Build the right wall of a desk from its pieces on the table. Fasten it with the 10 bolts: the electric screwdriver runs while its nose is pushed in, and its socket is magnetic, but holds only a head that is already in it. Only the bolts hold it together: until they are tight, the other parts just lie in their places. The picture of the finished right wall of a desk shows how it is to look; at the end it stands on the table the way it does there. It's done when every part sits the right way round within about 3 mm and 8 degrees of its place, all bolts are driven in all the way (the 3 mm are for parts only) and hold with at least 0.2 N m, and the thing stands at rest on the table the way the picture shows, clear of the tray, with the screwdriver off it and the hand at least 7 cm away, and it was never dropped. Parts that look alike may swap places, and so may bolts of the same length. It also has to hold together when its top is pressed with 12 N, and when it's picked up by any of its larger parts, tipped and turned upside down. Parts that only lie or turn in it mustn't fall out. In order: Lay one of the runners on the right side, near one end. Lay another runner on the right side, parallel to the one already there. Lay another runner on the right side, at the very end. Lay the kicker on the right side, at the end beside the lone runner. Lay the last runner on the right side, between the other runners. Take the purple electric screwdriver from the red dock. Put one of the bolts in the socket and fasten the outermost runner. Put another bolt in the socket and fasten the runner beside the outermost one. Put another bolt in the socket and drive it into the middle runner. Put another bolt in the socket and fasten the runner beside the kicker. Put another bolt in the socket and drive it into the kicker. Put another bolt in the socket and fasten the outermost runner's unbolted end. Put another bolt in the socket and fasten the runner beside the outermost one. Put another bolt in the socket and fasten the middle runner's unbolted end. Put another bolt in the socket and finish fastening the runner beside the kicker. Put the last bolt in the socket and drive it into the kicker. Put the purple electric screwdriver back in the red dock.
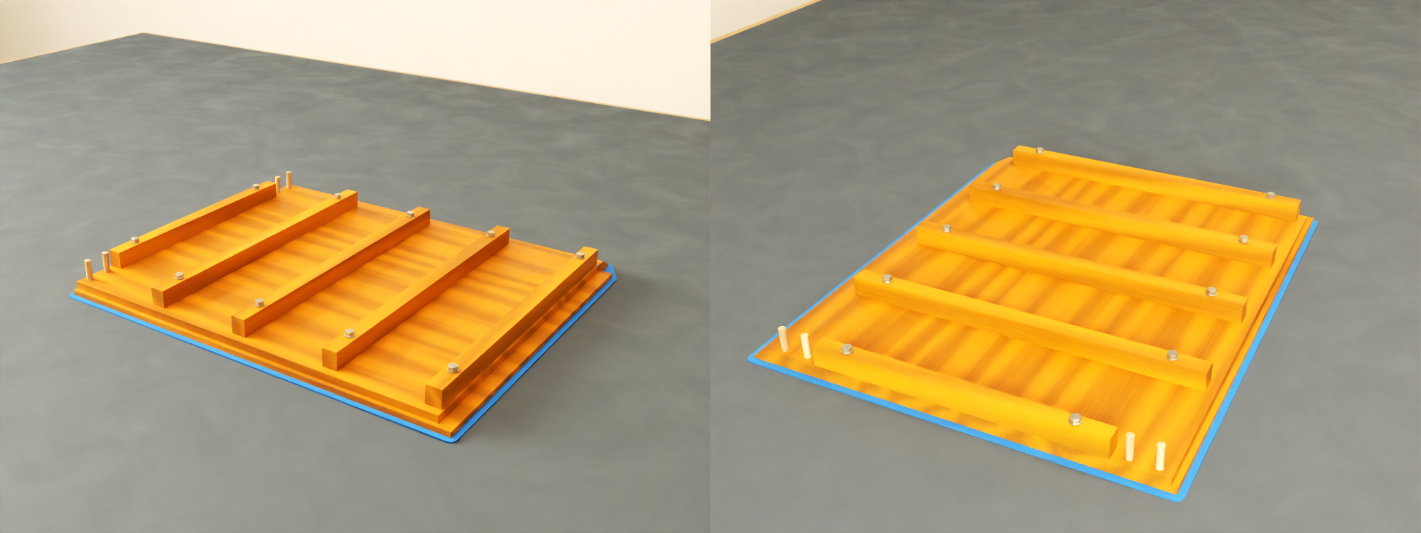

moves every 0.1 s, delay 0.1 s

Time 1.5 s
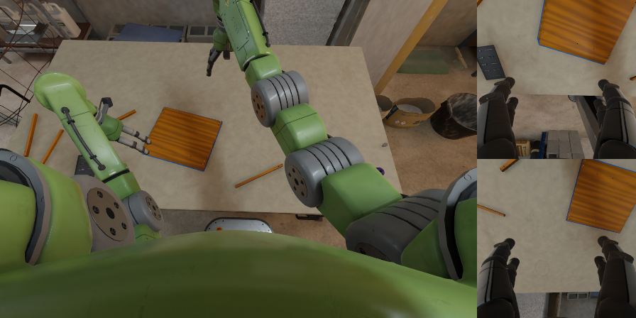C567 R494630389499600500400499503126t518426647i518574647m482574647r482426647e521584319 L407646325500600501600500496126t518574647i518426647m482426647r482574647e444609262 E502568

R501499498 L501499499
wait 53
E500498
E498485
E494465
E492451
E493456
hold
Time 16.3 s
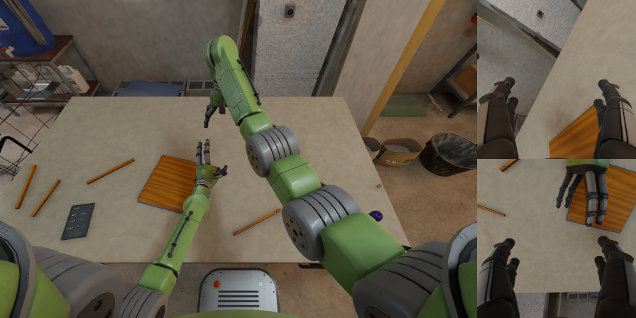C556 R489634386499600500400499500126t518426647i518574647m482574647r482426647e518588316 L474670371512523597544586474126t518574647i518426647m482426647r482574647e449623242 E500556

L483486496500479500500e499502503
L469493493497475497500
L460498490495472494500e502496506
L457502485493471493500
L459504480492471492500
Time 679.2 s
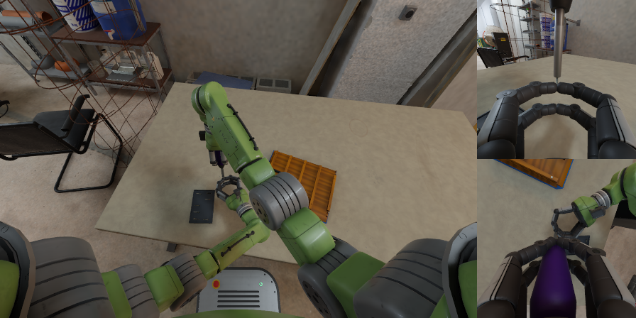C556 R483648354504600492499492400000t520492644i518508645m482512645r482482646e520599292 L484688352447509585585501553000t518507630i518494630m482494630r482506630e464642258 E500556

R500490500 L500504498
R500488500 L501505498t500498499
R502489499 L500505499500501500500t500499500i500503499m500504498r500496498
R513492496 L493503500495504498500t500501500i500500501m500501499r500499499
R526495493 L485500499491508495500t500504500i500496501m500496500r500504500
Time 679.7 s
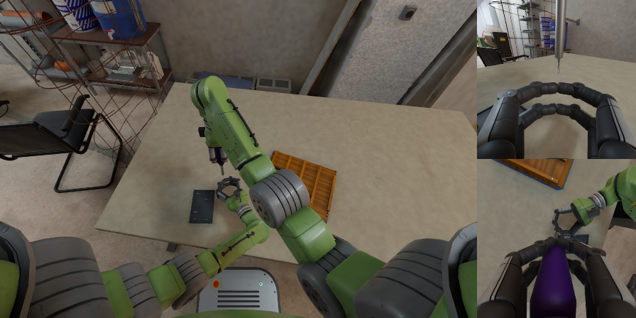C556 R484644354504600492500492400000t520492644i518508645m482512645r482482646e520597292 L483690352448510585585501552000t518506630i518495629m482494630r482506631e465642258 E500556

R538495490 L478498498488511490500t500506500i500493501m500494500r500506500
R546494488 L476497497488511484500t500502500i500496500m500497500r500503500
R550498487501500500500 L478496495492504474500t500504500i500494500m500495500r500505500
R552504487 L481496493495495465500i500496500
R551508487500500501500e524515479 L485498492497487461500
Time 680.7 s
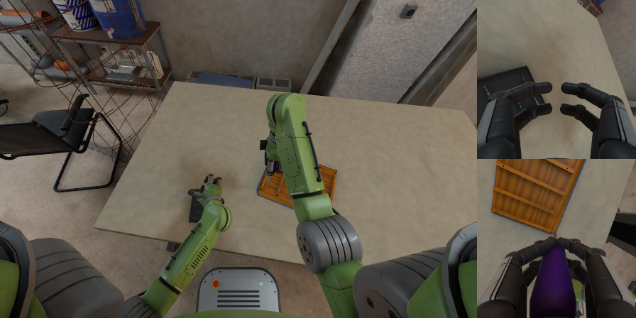C556 R532647343501600496499496400000t520492644i518508645m482512645r482482646e543606272 L466689348473561575539436566011t518514630i518486630m482486630r482514630e442640235 E500556

R552511486501500500500e513514485 L491501492498471468500
R551509487 L491499493498470469500e505496501
R543513487 L491502492497469470500
R533511490501500500500 L491498493497468472500
R519511492 L491500493497467473500
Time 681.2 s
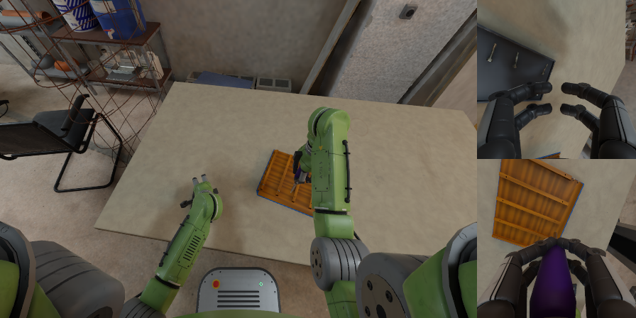C556 R556652337499600498499498400000t520493644i518508645m482512645r482482646e549611264 L461690344477578559462438568011t518514630i518486630m482486630r482514630e444638235 E500556

R509505496 L491499494497466475500
L490499494496465476500
R500499499 L490500494495464477500
L490500494495463479500
L491500494494462481500
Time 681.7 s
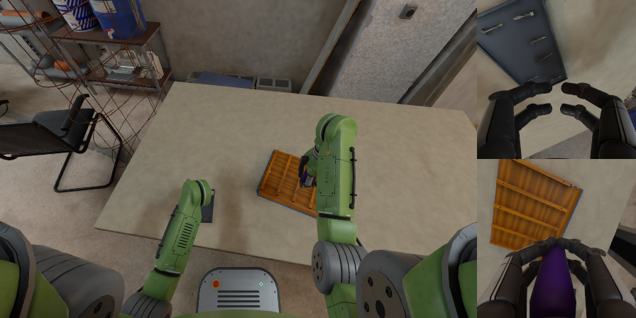C556 R560655336499600499499499400000t520493644i518508645m482512645r482482646e550613261 L456691339484590540408471528011t518514630i518486630m482486630r482514630e447638238 E500556

L492499494494462482500
L491499494494461484500
L491499494493460486500
L491500493492460487500
L491500493492460488500
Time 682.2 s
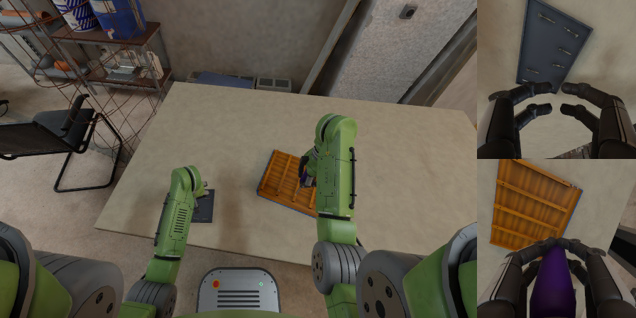C556 R560655336499600499499499400000t520493644i518508645m482512645r482482646e550613261 L453691336491597520408500460011t518514630i518486630m482486630r482514630e449638245 E500556

L491501493492459490500
L491504493491459493500
L492508494491463494500
L494512496494476496500
L497516498498490499500
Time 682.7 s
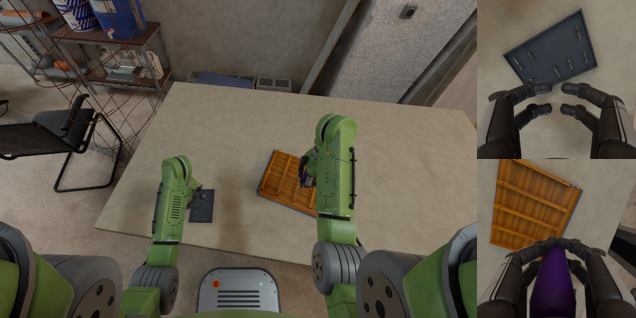C556 R560655336499600499499499400000t520493644i518507645m482512645r482482646e550613261 L449694332498600502456501410011t518514630i518486630m482486630r482514630e449638254 E500556

L498511498499498500500
L499503499500500500500
L500499499
hold
L500500499
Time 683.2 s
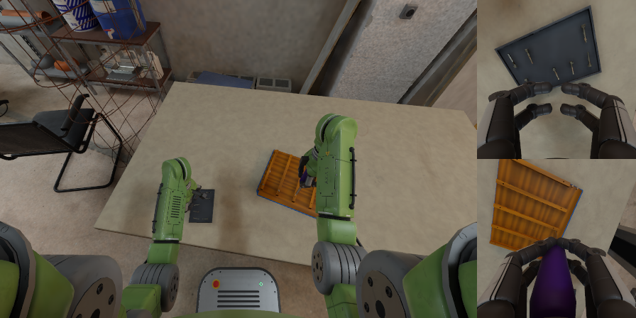C556 R560655336500600499499499400000t520493644i518507645m482512645r482482646e550613261 L449697332499600500460500408011t518514630i518486630m482486630r482514630e449639255 E500556

hold
hold
R500501499
R499504499
R499506499
R499507499500499500500
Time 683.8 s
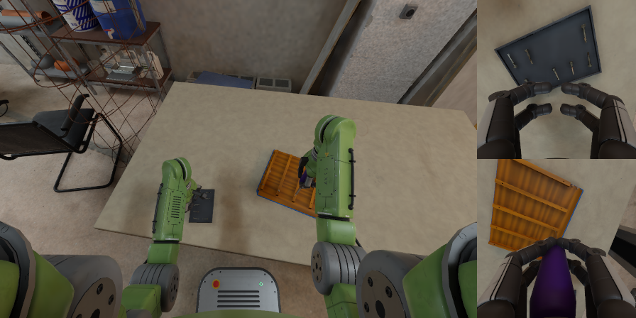C556 R560656336500600499499499400000t520493644i518507645m482512645r482482646e550614261 L449698332499600501460500408011t518514630i518486630m482486630r482514630e449639255 E500556

R499507499
R499505499
R500503499
R501501499
R501500499
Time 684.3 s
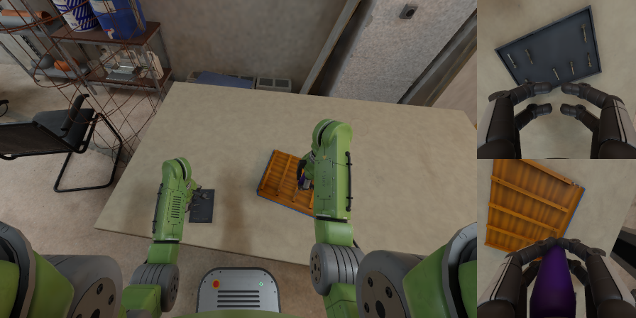C556 R559660336500600498500498400000t520493644i518507645m482512645r482482646e550616261 L449698332499600501460500408011t518514630i518486630m482486630r482514630e449639255 E500556

hold
hold
hold
hold
hold
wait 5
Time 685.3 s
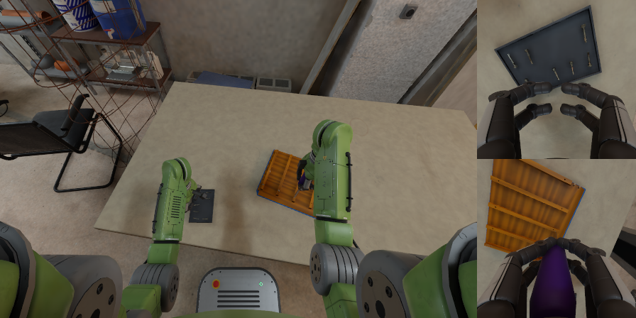C556 R560660336500600498500498400000t520493644i518507645m482512645r482482646e550616261 L449698332499600501460500408011t518514630i518486630m482486630r482514630e449639255 E500556

hold
hold
hold
hold
hold
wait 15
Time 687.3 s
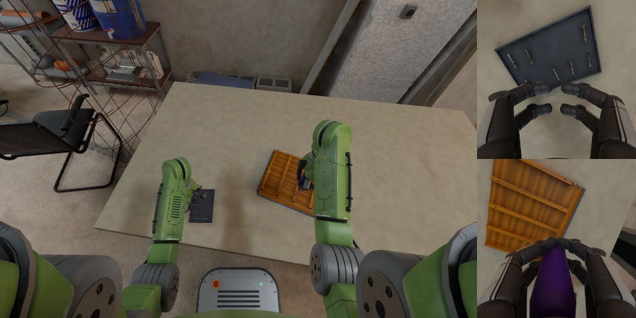C556 R560660336500600498500498400000t520493644i518507645m482512645r482482646e550616261 L449698332499600501460500408011t518514630i518486630m482486630r482514630e449639255 E500556

hold
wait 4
R500499499
R501500499
R501501499
R500502499
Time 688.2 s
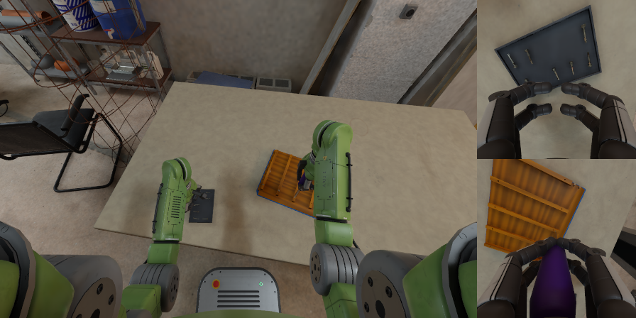C556 R560661336500600498500498400000t520493644i518507645m482512645r482482646e550616261 L449698332499600501460500408011t518514630i518486630m482486630r482514630e449639255 E500556

R500501499
R500500499
R500500499
R500500499
R500500499
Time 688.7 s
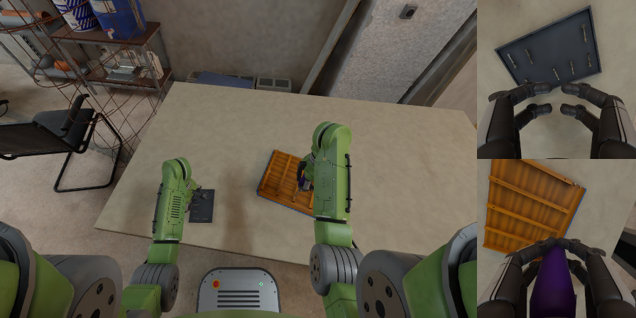C556 R560662336500600498500498400000t520493644i518507645m482512645r482482646e550617261 L449698332499600501460500408011t518514630i518486630m482486630r482514630e449639255 E500556

hold
R500501499
hold
hold
hold
Re500505501
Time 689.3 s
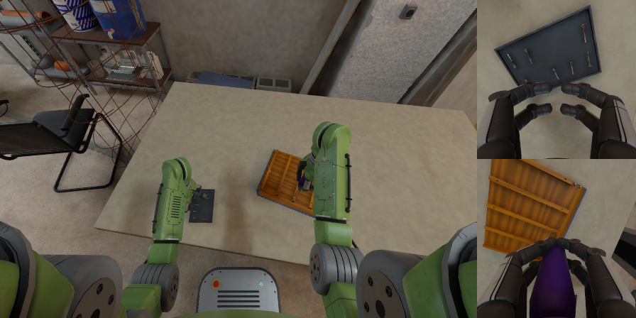C556 R560662336500600498500498400000t520493644i518507645m482512645r482482646e550617261 L449698332499600501460500408011t518514630i518486630m482486630r482514630e450639255 E500556

hold
hold
hold
hold
hold
hold
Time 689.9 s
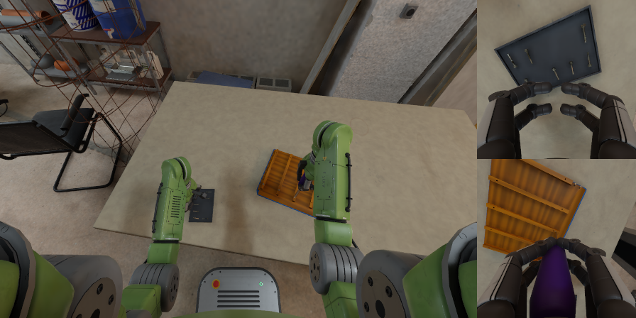C556 R560661336500600498500498400000t520493644i518507645m482512645r482482646e550618262 L449697332499600501460500408011t518514630i518486630m482486630r482514630e450639255 E500556

hold
hold
hold
hold
hold
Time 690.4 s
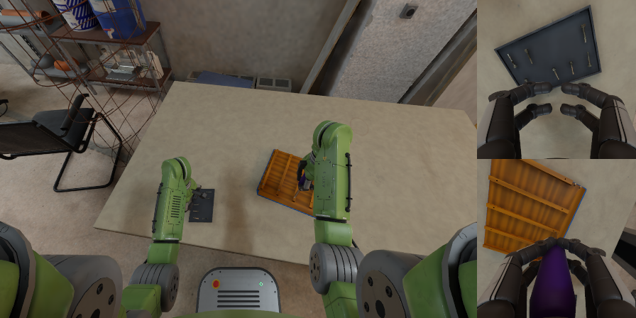C556 R560661336500600498500498400000t520493644i518507645m482512645r482482646e550618262 L449697332499600501460500408011t518514630i518486630m482486630r482514630e450639255 E500556

hold
hold
hold
hold
hold
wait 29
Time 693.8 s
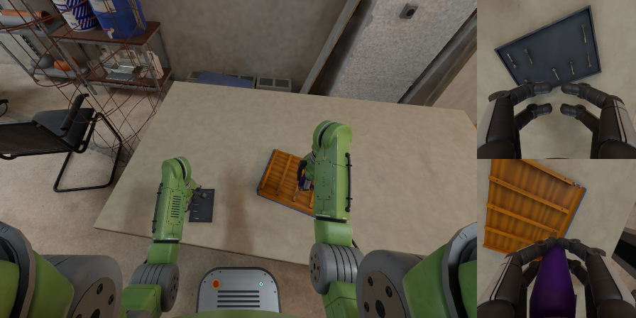C556 R560661336500600498500498400000t520493644i518507645m482512645r482482646e550618262 L449697332499600501460500408011t518514630i518486630m482486630r482514630e450639255 E500556

hold
hold
hold
hold
hold
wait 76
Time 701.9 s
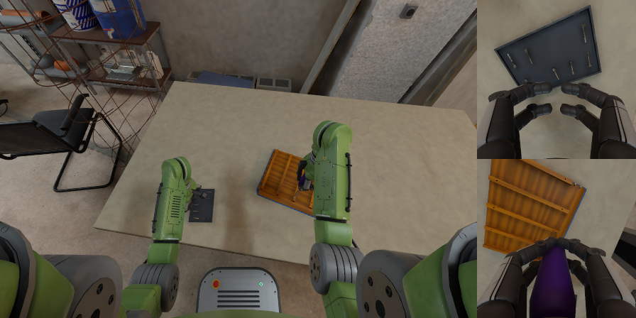C556 R560661336500600498500498400000t520493644i518507645m482512645r482482646e550618262 L449697332499600501460500408011t518514630i518486630m482486630r482514630e450639255 E500556

hold
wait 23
R500500499
R500497499
R500494500
R501494502
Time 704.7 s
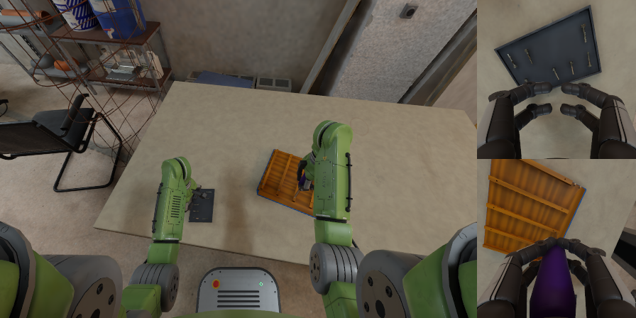C556 R560661336500600498500498400000t520493644i518507645m482512645r482482646e550617261 L449697332499600501460500408011t518514630i518486630m482486630r482514630e449639255 E500556

R501496503
R501498502
R501499501
R500500500
R500501499
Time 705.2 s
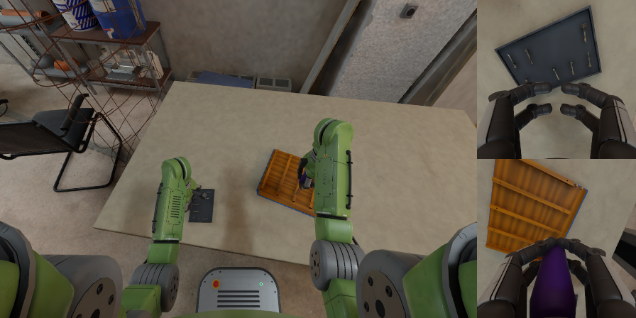C556 R561660338500600498500498400000t520493644i518507645m482512645r482482646e550617263 L449697332499600501460500408011t518514630i518486630m482486630r482514630e449639255 E500556

R500501499
R500502499
R499502499
R499502499
hold
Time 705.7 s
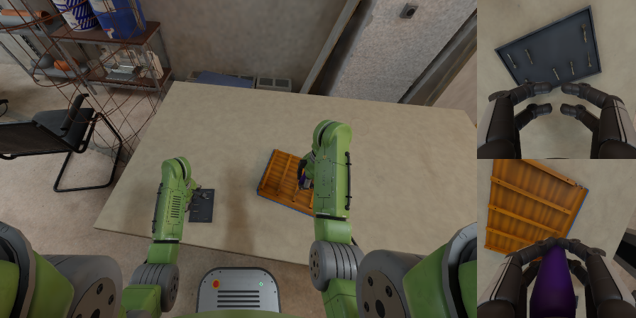C556 R561662338500600498500498400000t520493644i518507645m482512645r482482646e550618263 L449697332499600501460500408011t518514630i518486630m482486630r482514630e449639255 E500556

R500500499
R500500499
R500500499
R500500499
R500500499
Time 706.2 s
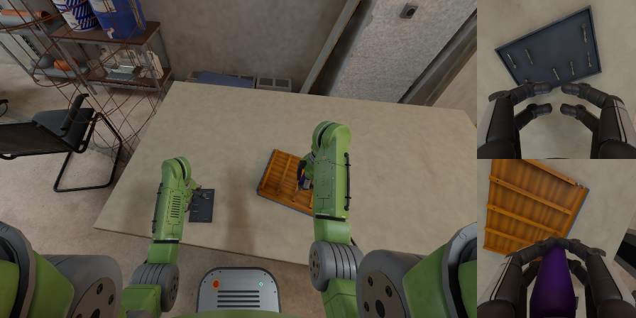C556 R561663338500600498500498400000t520493644i518507645m482512645r482482646e550618262 L449697332499600501460500408011t518514630i518486630m482486630r482514630e449639255 E500556

R500500499
R499500499
R499500499
R500500499
R500500499
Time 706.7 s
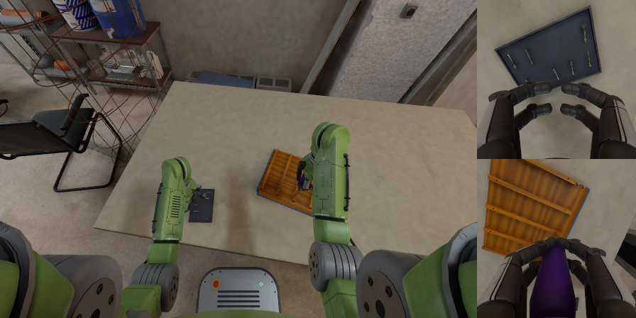C556 R561664338500600498500498400000t520493644i518507645m482512645r482482646e550619262 L449697332499600501460500408011t518514630i518486630m482486630r482514630e449639255 E500556

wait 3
R500500499i500478487
hold
Re500508502
Le500497500
hold
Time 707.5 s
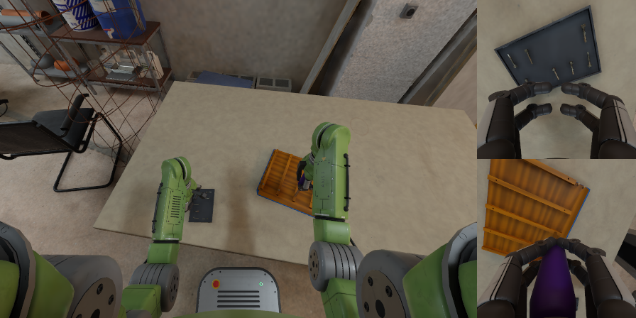C556 R561664338500600498500498400000t520493644i518507645m482512645r482482646e550619263 L449696332499600501460500408011t518514630i518486630m482486630r482514630e450639255 E500556

hold
hold
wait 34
R500498499
R500496499
R500496499
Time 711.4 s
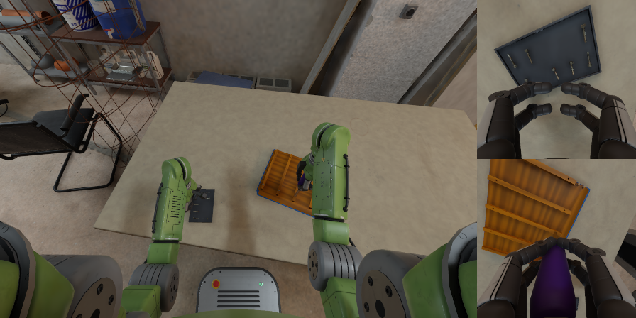C556 R561665338500600498500498400000t520493644i518507645m482512645r482482646e550620263 L449697332499600501460500408011t518514630i518486630m482486630r482514630e449638255 E500556

hold
hold
R500499499
hold
R500500499
R500500499
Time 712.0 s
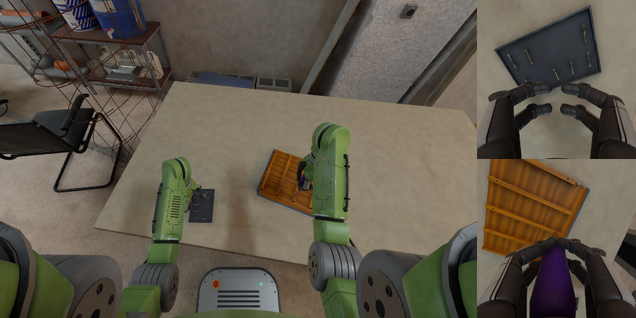C556 R561664338500600498500498400000t520493644i518507645m482512645r482482646e550620262 L449697332499600501460500408011t518514630i518486630m482486630r482514630e449638255 E500556

R500500499
R500500499
hold
hold
hold
hold
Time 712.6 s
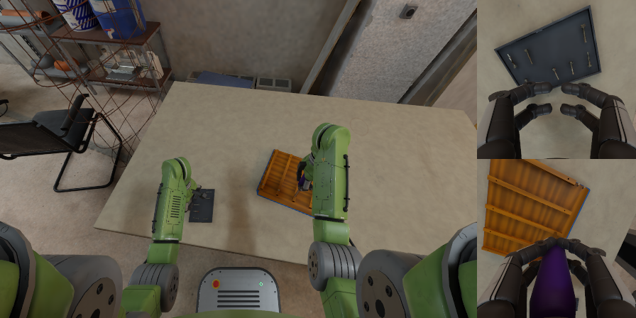C556 R561665338500600498500498400000t520493644i518507645m482512645r482482646e551621263 L449697332499600501460500408011t518514630i518486630m482486630r482514630e450638255 E500556

hold
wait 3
Re500507502
Le500500500
hold
hold
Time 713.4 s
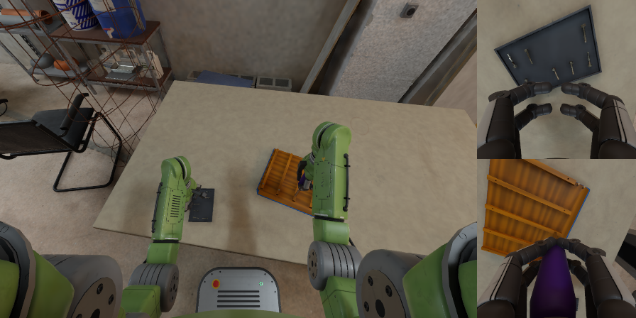C556 R561664338500600498500498400000t520493643i518507645m482512645r482482646e551622263 L449696332499600501460500408011t518514630i518486630m482486630r482514630e449639255 E500556

hold
hold
hold
hold
hold
hold
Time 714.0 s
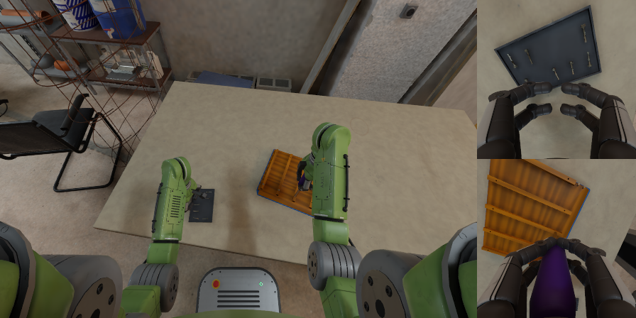C556 R561664338500600498500498400000t520493643i518507645m482512645r482482646e551621263 L449697332499600501460500408011t518514630i518486630m482486630r482514630e449638255 E500556

hold
hold
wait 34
R500502499
hold
R500503499
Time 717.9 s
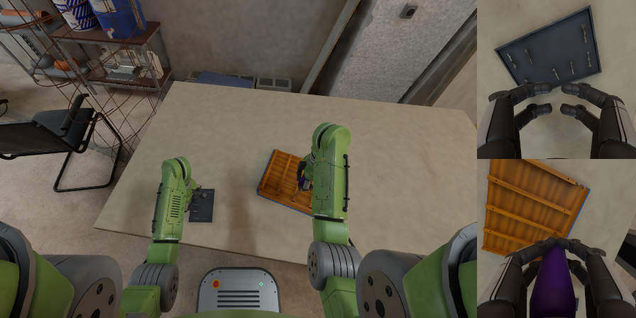C556 R561665338500600498500498400000t520493643i518507645m482512645r482482646e551622263 L449697332499600501460500408011t518514630i518486630m482486630r482514630e449638255 E500556

hold
hold
R500503499
hold
R500503498
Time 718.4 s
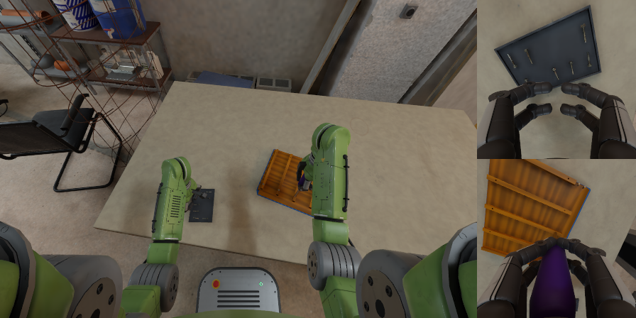C556 R561665338500600499500499400000t520493643i518507645m482512645r482482646e551622263 L449697332499600501460500408011t518514630i518486630m482486630r482514630e450638255 E500556

R500503498
hold
R500503499
R500504499
hold
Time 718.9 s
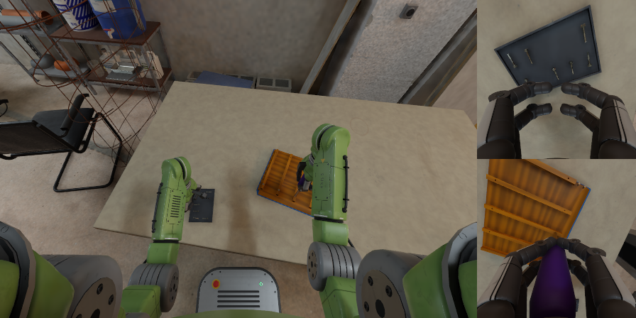C556 R561665338500600499500499400000t520493643i518507645m482512645r482482646e551622263 L449697332499600501460500408011t518514630i518486630m482486630r482514630e450638255 E500556

hold
hold
hold
hold
R500504499
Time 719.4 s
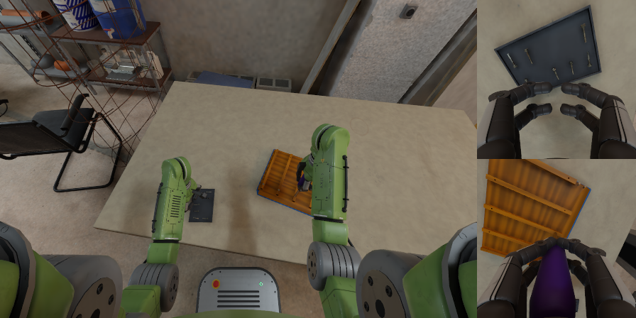C556 R561666338500600499500499400000t520493643i518507645m482512645r482482646e551622263 L449697332499600501460500408011t518514630i518486630m482486630r482514630e450638255 E500556

hold
R500503498
hold
hold
R500504499
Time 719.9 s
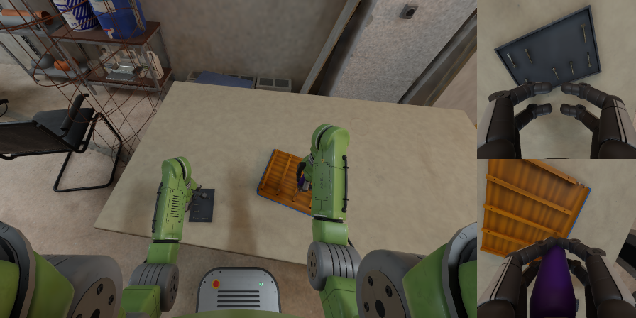C556 R561666338500600499500499400000t520493643i518507644m482512645r482482646e551622263 L449697332499600501460500408011t518514630i518486630m482486630r482514630e450638255 E500556

hold
hold
hold
hold
hold
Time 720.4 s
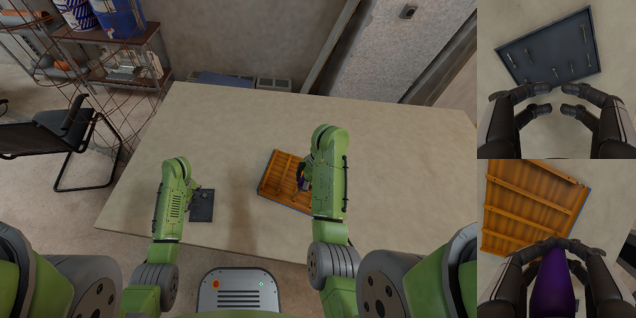C556 R561666338500600499500499400000t520493643i518507644m482512645r482482646e551622263 L449697332499600501460500408011t518514630i518486630m482486630r482514630e450638255 E500556

R500504498
hold
hold
hold
hold
